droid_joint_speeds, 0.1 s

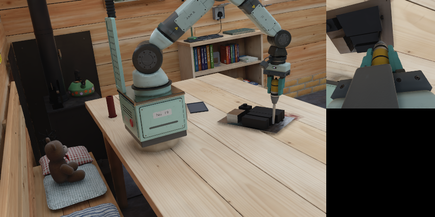R joints 22 46 9 94 -5 44 -39, 494 -165 164, -4 6 -100, 44 -90 -7, 35. Camera -417 -1296 622, 32 89 -33, 92 -37 -11

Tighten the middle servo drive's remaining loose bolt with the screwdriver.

[0.00, 0.00, 0.00, 0.00, 0.00, 0.00, 0.00, 1.00]
